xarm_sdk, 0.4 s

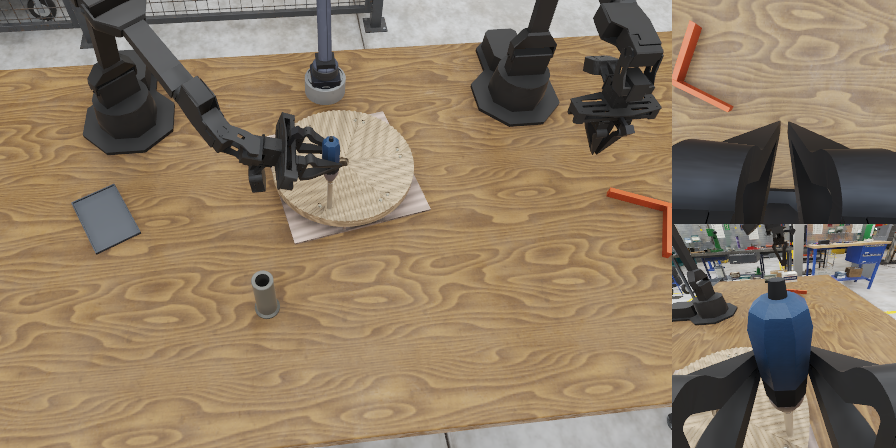R 383 -24 957, 3 94 -35, 100 -3 1, 31. L 400 469 957, 10 0 -100, -1 -100 -1, 6. Camera 1031 -111 1744, -54 8 -84, 11 99 2
right.set_servo_cartesian([382.8, -24.2, 956.7, 179.1, -69.7, 89.0])
right.set_gripper_position(402)
left.set_servo_cartesian([400.2, 468.8, 956.7, -179.7, -5.5, -0.7])
left.set_gripper_position(79)

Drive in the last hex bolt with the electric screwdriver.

right.set_servo_cartesian([380.3, -24.7, 956.9, 176.6, -69.7, 91.8])
right.set_gripper_position(273)
left.set_servo_cartesian([400.2, 468.7, 956.5, -179.7, -5.4, -0.6])
left.set_gripper_position(81)
